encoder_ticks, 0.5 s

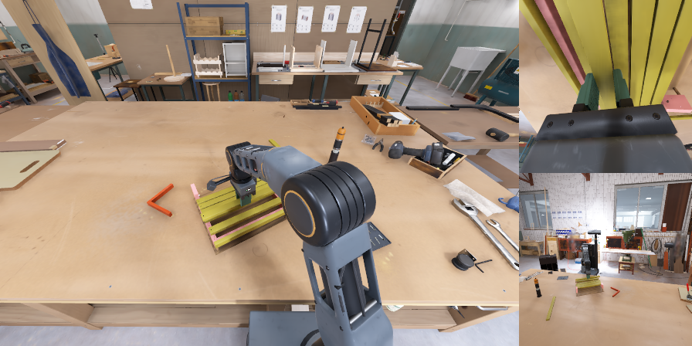R joints -28 24 92 0 64 88, 482 229 876, 0 0 -100, 87 50 0, 26. Torso joints 345. Base. Camera 25 167 1382, 76 1 -65, 1 -100 0
1725,2323,3094,2053,2774,3054,26,345,0,0,2048

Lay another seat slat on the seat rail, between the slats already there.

1735,2346,3116,2052,2728,3038,0,345,0,0,2048
